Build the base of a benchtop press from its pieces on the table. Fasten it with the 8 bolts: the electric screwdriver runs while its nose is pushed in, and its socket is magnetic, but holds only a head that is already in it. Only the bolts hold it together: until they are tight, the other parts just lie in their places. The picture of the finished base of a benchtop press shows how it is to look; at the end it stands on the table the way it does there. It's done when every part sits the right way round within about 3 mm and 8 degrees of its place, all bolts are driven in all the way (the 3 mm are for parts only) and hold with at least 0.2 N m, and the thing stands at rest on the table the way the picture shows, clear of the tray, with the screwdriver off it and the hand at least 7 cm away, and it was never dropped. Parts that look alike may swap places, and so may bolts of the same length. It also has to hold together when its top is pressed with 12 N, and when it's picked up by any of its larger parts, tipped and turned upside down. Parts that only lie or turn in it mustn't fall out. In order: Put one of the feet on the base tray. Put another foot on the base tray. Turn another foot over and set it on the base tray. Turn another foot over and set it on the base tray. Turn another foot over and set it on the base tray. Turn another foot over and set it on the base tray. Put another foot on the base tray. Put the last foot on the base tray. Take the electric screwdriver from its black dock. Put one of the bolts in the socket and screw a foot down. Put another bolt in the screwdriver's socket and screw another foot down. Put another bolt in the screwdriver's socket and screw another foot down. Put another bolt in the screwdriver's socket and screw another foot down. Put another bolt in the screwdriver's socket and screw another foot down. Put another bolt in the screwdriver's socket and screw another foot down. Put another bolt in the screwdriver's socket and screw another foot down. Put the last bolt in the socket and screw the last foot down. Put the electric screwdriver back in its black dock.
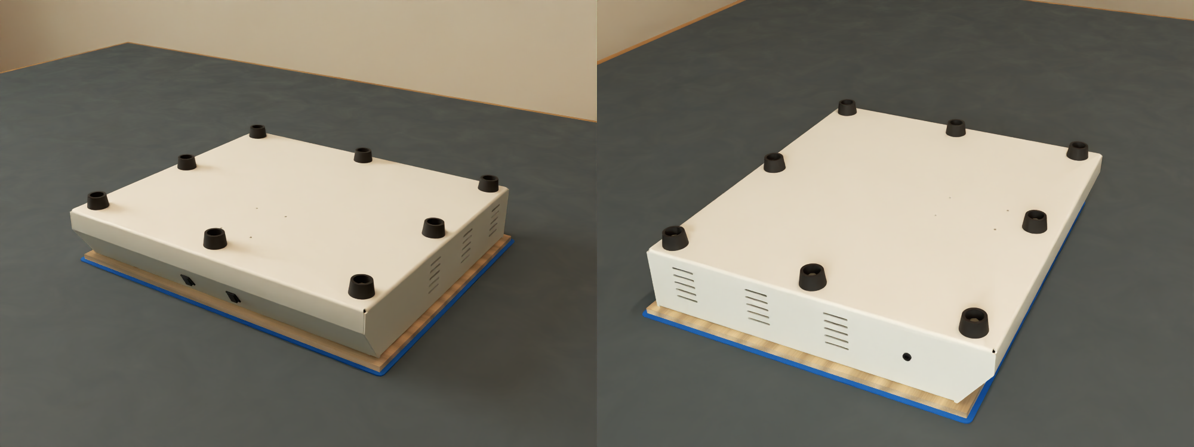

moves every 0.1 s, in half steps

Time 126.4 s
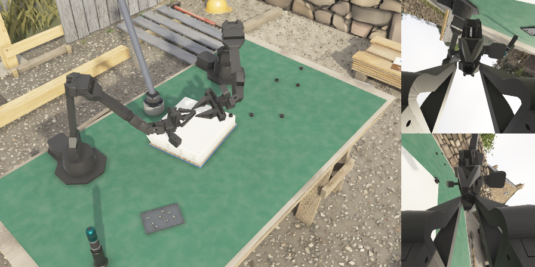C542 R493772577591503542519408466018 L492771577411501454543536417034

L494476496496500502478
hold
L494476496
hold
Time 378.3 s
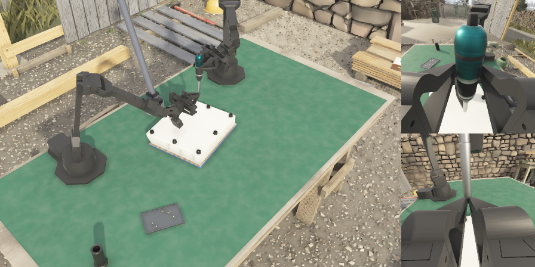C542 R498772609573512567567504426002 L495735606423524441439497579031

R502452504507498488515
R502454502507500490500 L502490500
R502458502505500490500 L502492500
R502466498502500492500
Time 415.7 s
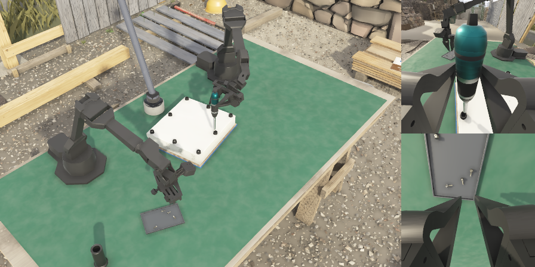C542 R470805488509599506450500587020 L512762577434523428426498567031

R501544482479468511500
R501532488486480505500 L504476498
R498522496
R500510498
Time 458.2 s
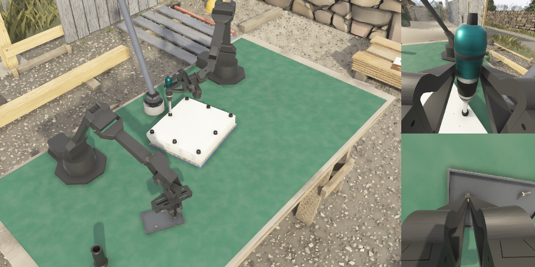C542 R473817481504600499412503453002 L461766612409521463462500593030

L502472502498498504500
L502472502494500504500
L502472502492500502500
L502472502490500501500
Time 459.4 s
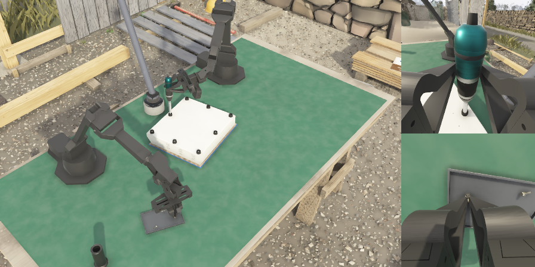C542 R473817481504600499412503453002 L461767612410522463462499593030

hold
L492476496
hold
hold
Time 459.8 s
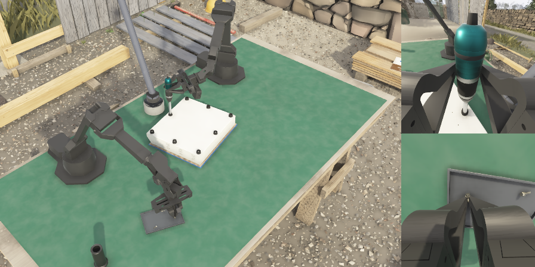C542 R473817481504600499412503453002 L461767612410523464462499593030

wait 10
L494472494
L501476488494500504500
L503478486
L499478490492502504500
L496478492
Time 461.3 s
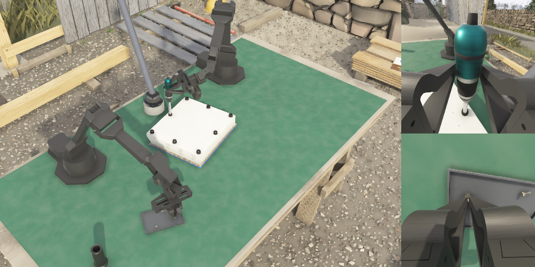C542 R473817481504600499412503453002 L461768612409523464463499593030

L496478494496500502500
L496478494498498504500
L496478492500498504500
L496478494500498504500
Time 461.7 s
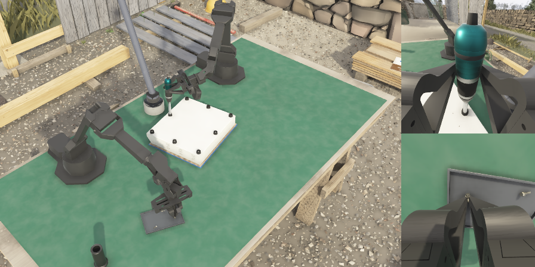C542 R473817481504600499412503453002 L461768612410523464463498593030

L496478494498500504500
L494478496494500504500
L494478496492502502500
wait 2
L494478496496500504500
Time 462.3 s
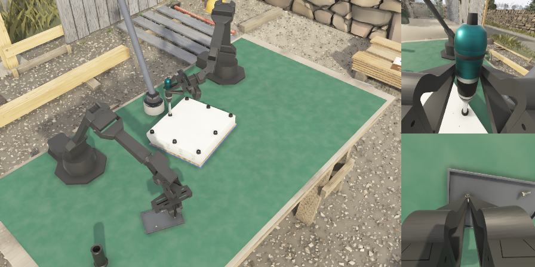C542 R473817481504600499412503453002 L461768611410523464462498593030

L494478496498500504500
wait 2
L494478496494500504500
L494478496492500502500
hold
L492478496
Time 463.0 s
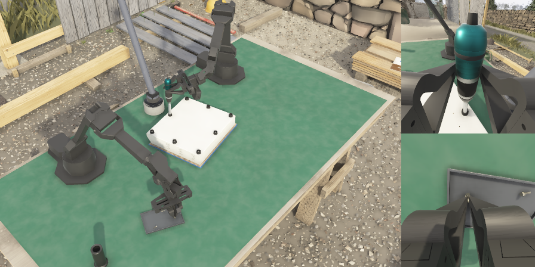C542 R473817481504600499412503453002 L460768611410523463462498592030

L492478496496500504500
hold
L496476498
L502474500494500502500
L506474502492500502500
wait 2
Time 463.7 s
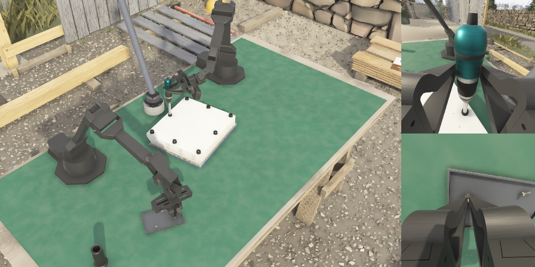C542 R473817481504600499412503453002 L460768611410522463462499593030

L508474500494500502500
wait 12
L506474500
L502474504494500504500
L498472508492500504500
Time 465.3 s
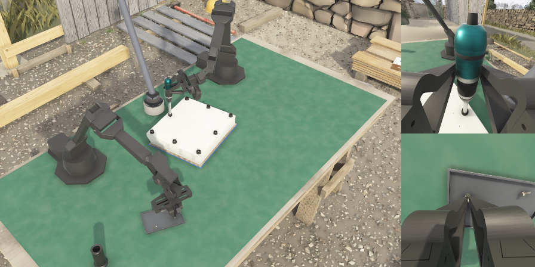C542 R473817481504600499412503453002 L461768612410522464463499593030

L502472506
L504472502492500502500
L504470502
L504470502496500504500
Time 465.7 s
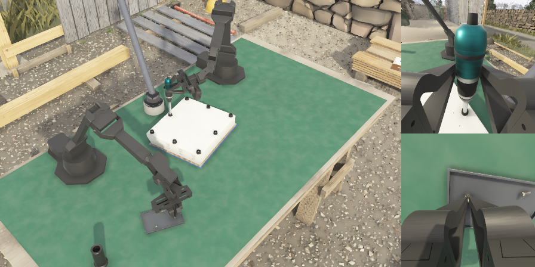C542 R473817481504600499412503453002 L461768612410522464463500593030

L504470502498498504500
L504472500
hold
L504470500494500504500
L504470500492500504500
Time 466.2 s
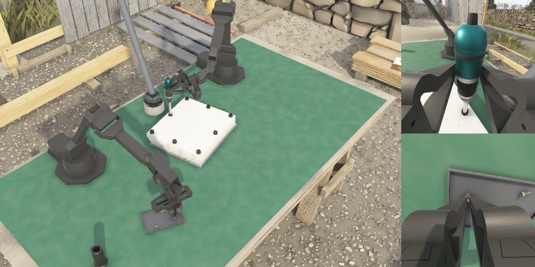C542 R473817481504600499412503453002 L461768612410523464463499593030

L504470500490500501500
L504470500492500504500
L506470500494498504500
L506470500498498504500
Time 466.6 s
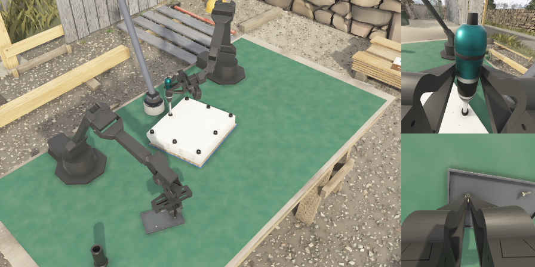C542 R473817481504600499412503453002 L461768612409522464463500593030

L506470500498498506500
hold
L506470500494498504500
L506470500492500502500
hold
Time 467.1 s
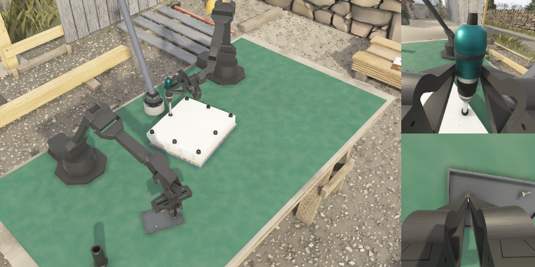C542 R473817481504600499412503453002 L461768612410522464463499593030

hold
L506470500494498504500
L506470500496498504500
hold
L500474498
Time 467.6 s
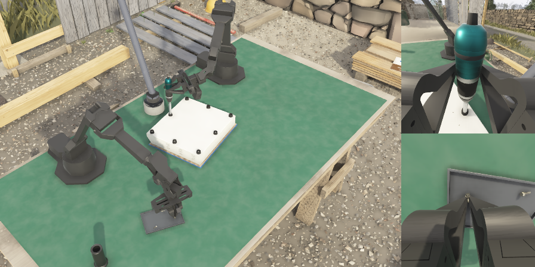C542 R473817481504600499412503453002 L461768612409522464463499593030

L494476498498500504500
L492478498
L492478498
hold
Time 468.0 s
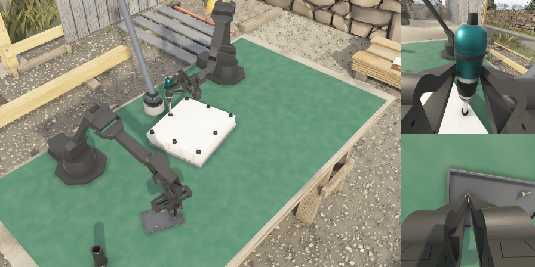C542 R473817481504600499412503453002 L461768612410522464463499593030

hold
hold
hold
hold
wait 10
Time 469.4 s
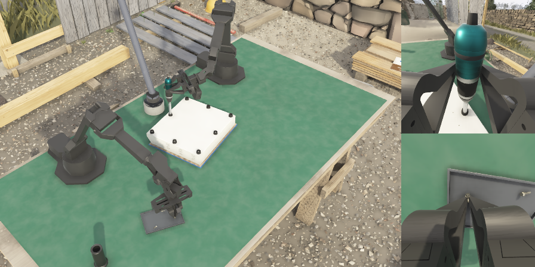C542 R473817481504600499412503453002 L461768612410522464463499593030

hold
hold
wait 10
R504480492498500496500 L494484500
R512460493494500494500 L496492502498500502500
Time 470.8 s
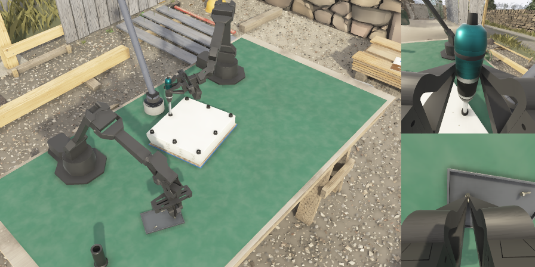C542 R473817481504600499412503453002 L461768612410522464463499593030

R514442495490500495500 L496504504500502500500
R516424499484500497500 L498516506502502498500
R518406509470500500500 L498522506
R519396523458498504500
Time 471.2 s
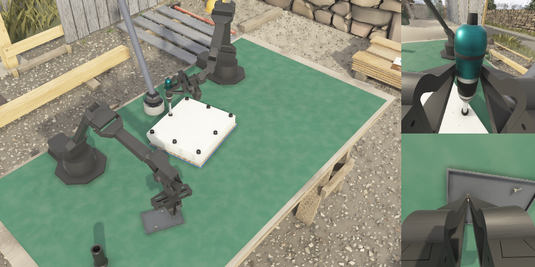C542 R472814481501600494411498454002 L461768612410522464463499593030

R520388539442494505500 L498518506
R521386555430490502500
R528384568420482491500
R536384576417474479500 L496516506502502496500
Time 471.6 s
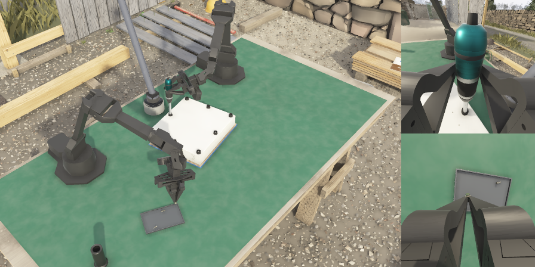C542 R475801488497593462412479456002 L461769612409522464463499593030

R539390584420466467500
R539394592424458460500 L496518506
R540398600433450452500
R544402609441444449500
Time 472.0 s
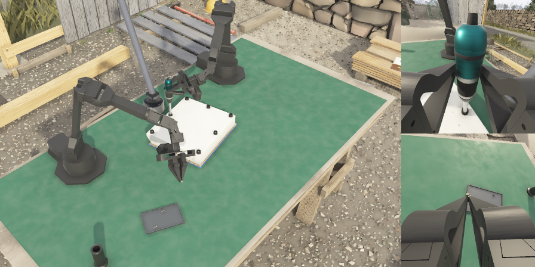C542 R481788502521568430417475450002 L461769612409522464463499593030

R546406615451438445500
R545412621459434444500
R543418627469432442500
R542422633477430445500
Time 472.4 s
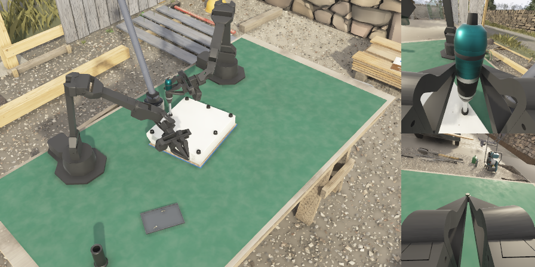C542 R488778520560540430430484431002 L461769612409522464463499593030

R542426639487428449500 L496518506
R542430641493426452500
R540446641500426460500
R540466641506426470500
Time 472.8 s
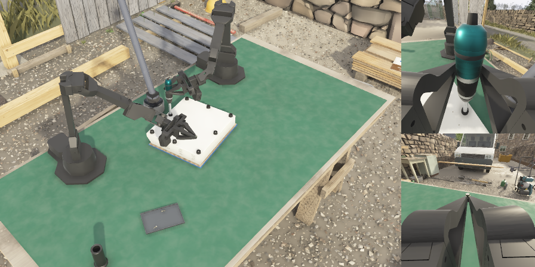C542 R495770541589518458458497409002 L461769612409522464463499593030

R537478628507432478500
R536486610507442484500 L496518506
R527498582504456492500
R519500555502470496500
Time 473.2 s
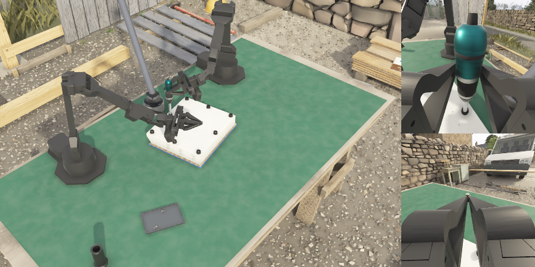C542 R500770559599512490489505401002 L461769612409522464463499593030

R514492533500482496500
R511486515
L496518506
hold
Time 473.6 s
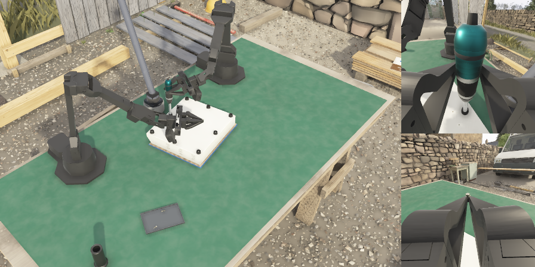C542 R501772563599513498497505400002 L461770612409522464463499593030

hold
hold
hold
hold
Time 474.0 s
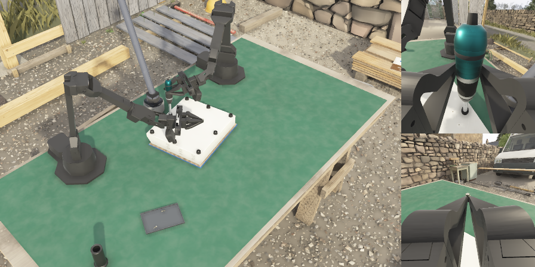C542 R501772563599513498497505400002 L461770612409522464463499593030

hold
hold
hold
hold
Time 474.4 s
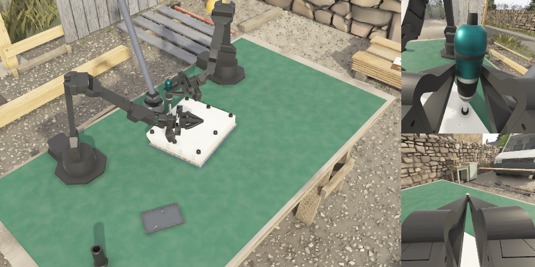C542 R501772563599513498497505400002 L461770612410522464463499593030

hold
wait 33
R506474496 L498512504
R504466496502500492500 L502508500502500498500
R504460496503500490500 L502494496500500500500
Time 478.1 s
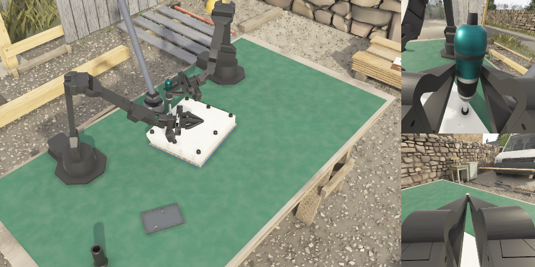C542 R501772563599513498497505400002 L461770612409522464463499593030

L502476496496498502500
R504458494501502490500 L502460494494498504500
L500448494490498503500
L500438494488500505500
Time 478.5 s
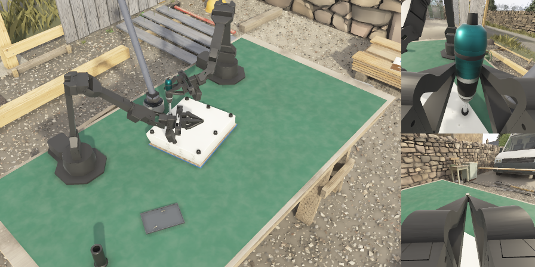C542 R501772563599513498497505400002 L461769612410522463462498593030

L500426494486500507500
L500412494483498509500
L502396494483498511500
L506384494481498511500
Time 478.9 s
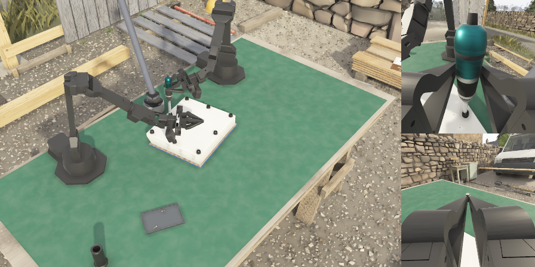C542 R501772563599513498497505400002 L461764611409520463462499593030

L512382497483498509500
R498460504501500490500 L528380498486496507500
R487462513501498490500 L544374499486492507500
R476460533501496490500 L564368498486488507500
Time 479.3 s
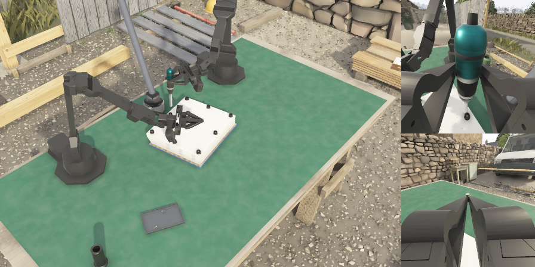C542 R500771563599512497497505400002 L464753611410518461460500592030

R463458560499492490500 L582368499486484507500
R463458588498490492500 L598370500486480505500
R474456613498488492500 L608374498486478503500
R489460628500488492500 L614376499486476501500
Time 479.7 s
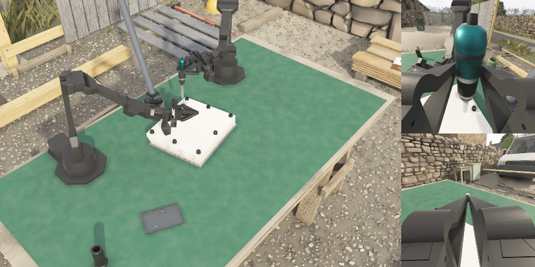C542 R495769577599512502502502400002 L479741610414517452451501587030

R506460635503490490500 L616378499488474501500
R524466636504492492500 L618382501488472501500
R541474631 L620386503490470499500
R555480623 L616402503492470500500
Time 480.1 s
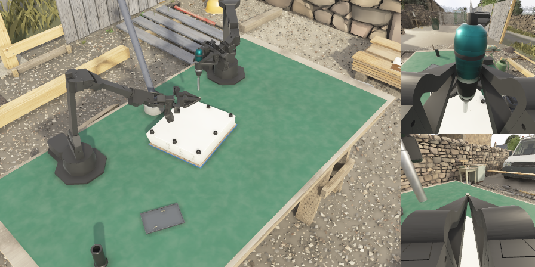C542 R499767597599510507507502400002 L497729609423518439438501579030

R568486610506502496500 L608420502494470500500
R577492593508506496500 L590452501498476500500
R578494569508510498500 L568486500502482500500
R572494544508512498500 L546500499502488500500
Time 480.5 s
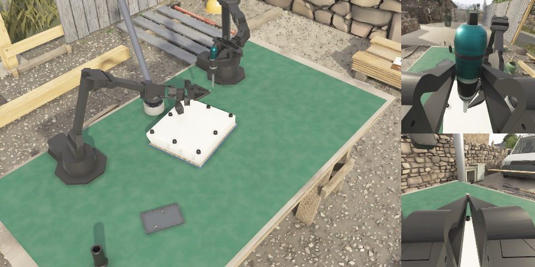C542 R510769610599511504504503400002 L512727607431521430429499570030

R557490519508510496500 L526502501
R540484506506508496500 L512498503498496502500
hold
L504486502
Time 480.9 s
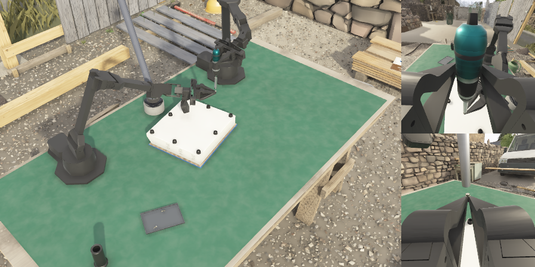C542 R515771612599512500500505400002 L513730607432522430428498569030

hold
hold
hold
hold
hold
hold
hold
R508474496
hold
hold
R508472496
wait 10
R506468498 L504482500
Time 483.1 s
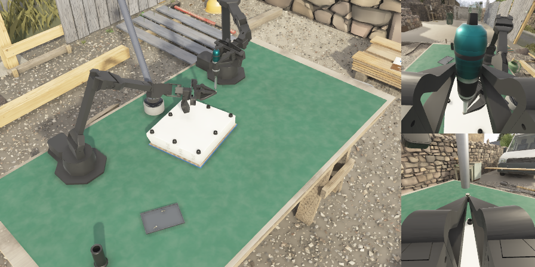C542 R516771612599512500500505400002 L513730607432522430428498569030

R502464498504500492500 L504486500
R502464500 L506490498
L508494496
L508498496
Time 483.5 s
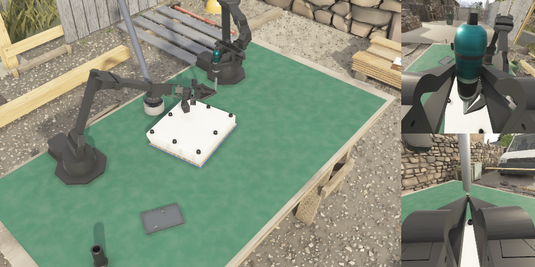C542 R516771612599512500500505400002 L514732607432522430428498569030

L508498498
L506496498
L504492498
L504492500
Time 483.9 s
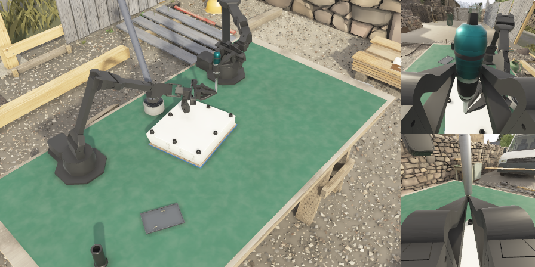C542 R516771612599512500500505400002 L514733607432521429427498569030

L502494500
R502458500 L502498500
R502448500503500490500 L502506500498500498500
R502440500503500488500 L502518498502500498500
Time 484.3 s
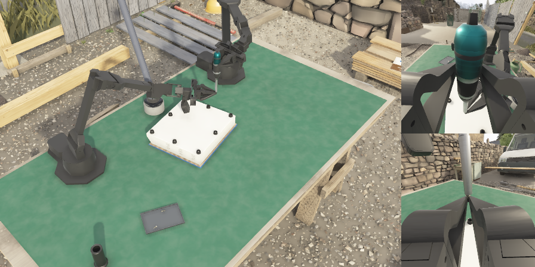C542 R516772612599513500499506400002 L514733607433521429427498569030

R502432500503500486500 L502528498506500498500
R502428502505500484500 L504532498508500496500
R502428502505500484505 L504528498
R502434502505500486500 L502512500502500496500
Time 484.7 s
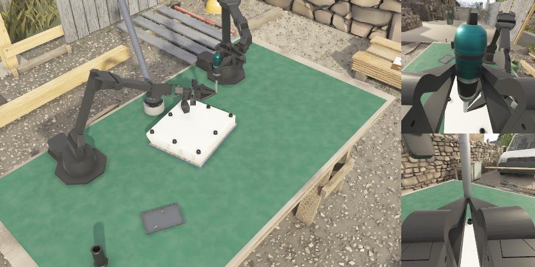C542 R516772612599513500499505400002 L515735607433522430427497569030

R502444502505500488500 L502490502496500500500
R502446502 L502484502
L500486502
R502444502 L500490502
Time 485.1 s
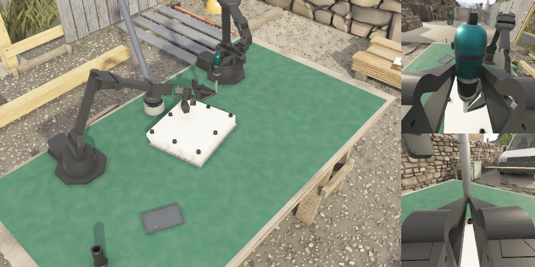C542 R516772612599513500499506400002 L515735607432522429427497569030

R502444502503500488500
hold
hold
hold
R502444502503500488505
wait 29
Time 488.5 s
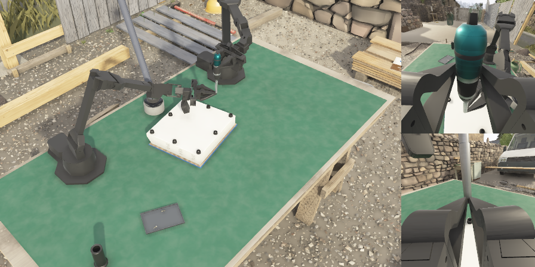C542 R516772612599513500499506400001 L515735607432521429427497569030

R502446500503500488515
R502454498503500490500
R500456494 L500492500498500500500
R498452494
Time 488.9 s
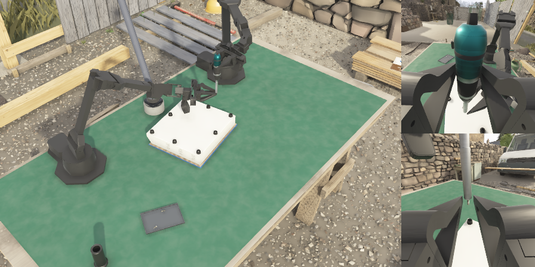C542 R516772612599512500500505400016 L515735607433522430427498569030

R494450494 L502486500
R486454497 L502484500
R474458499506502494500 L502480498496498504500
R458462496508504496500 L502472498
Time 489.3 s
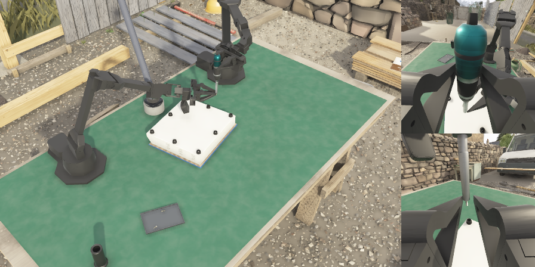C542 R515771611599512500499505400016 L515736607432523430428497569030

R447464485514506499500 L504464498492498504500
R440460465520512501500 L506452502488498503500
R440456434526522505500 L512458503486496501500
R441456402531534510500 L526480499486492501500
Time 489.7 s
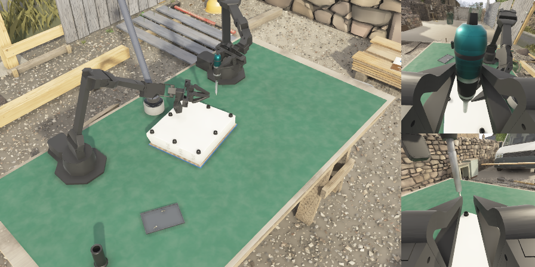C542 R507771607598517495493512401016 L515735606433522430427497569030

R443462379537542512500 L542508496490488501500
R444474365539548514500 L556540497492482502500
R446484353541554514503 L564562496496480502500
R448490351543558516500 L562578496498480502500
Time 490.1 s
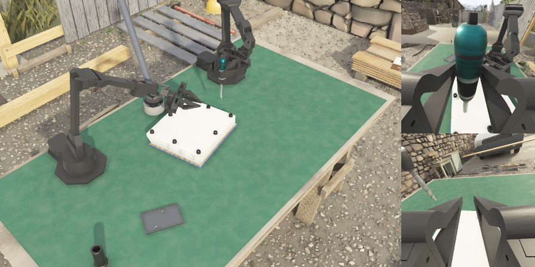C542 R498771589593529477468528409019 L522742606438520425423500564030

R450494351543560514500 L556580497500482502500
R450498353545562515500 L546572499502484502500
R452500353545566513500 L534558500
R456498355547568511500 L526542501
